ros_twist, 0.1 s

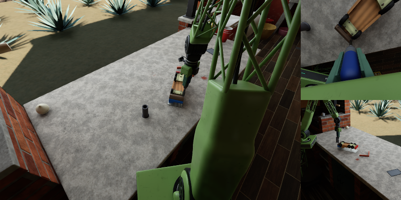R 594 -116 204, -2 -1 -100, 61 -79 -1, 33. Base. Head -8 48. Camera 18 184 740, 66 -9 -74, -14 -99 0

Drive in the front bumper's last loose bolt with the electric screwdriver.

twist: {linear: {x: -0.001, y: 0.003, z: -0.007}, angular: {x: 0.00, y: 0.00, z: 0.00}}
gripper: {position: 0.000}
cmd_vel: {linear: {x: 0.000, y: 0.000}, angular: {z: 0.00}}
head: {pan: 0.00, tilt: 0.00}
